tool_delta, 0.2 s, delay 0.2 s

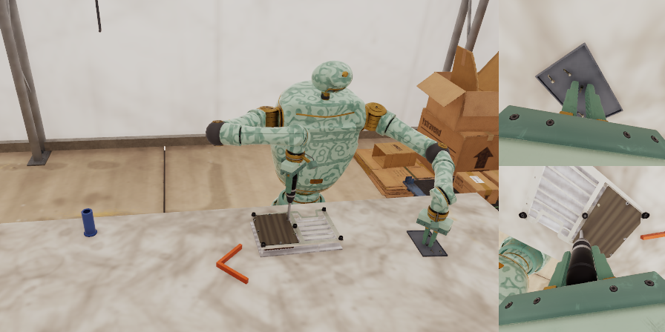R 192 817 1307, 0 100 0, -56 0 -83, 34. L 718 990 1231, 0 100 0, -76 0 65, 14. Base. Camera 1013, 2 49 87, 100 -4 0

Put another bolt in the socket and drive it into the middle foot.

R500500503500500500466 L500501505 B500500500
